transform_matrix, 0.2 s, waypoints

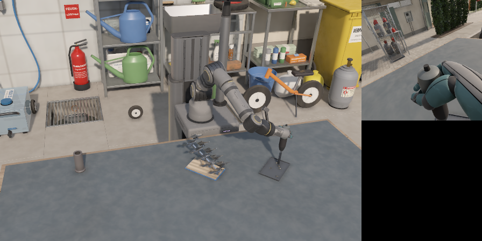R 500 262 921, -56 66 -51, 79 61 -7, 2, tips 13 28 103, 17 44 104, 3 42 104. Base. Camera 1742 -602 1843, -82 24 -52, 27 96 1
matrix: -0.267 0.786 -0.558 0.500 0.439 0.614 0.656 0.262 0.858 -0.070 -0.509 0.921; gripper: 0.002; thumb: 0.013 0.028 0.103; index: 0.017 0.044 0.104; middle: 0.003 0.042 0.104
base: 0.000 0.000 0.000

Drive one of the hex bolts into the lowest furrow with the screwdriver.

matrix: -0.269 0.786 -0.556 0.497 0.442 0.614 0.654 0.256 0.856 -0.070 -0.513 0.922; gripper: 0.000; thumb: 0.014 0.031 0.103; index: 0.017 0.040 0.102
